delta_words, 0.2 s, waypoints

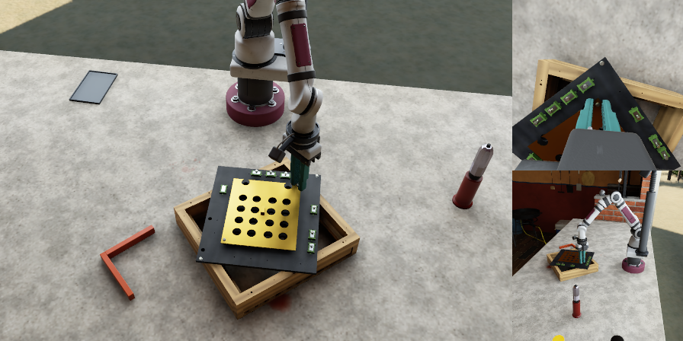R 99 874 773, 1 100 1, 66 0 -75, 13. Camera 966, 0 73 68, 100 0 0

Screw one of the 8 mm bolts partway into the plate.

R right 0 tipaway 0 close 6
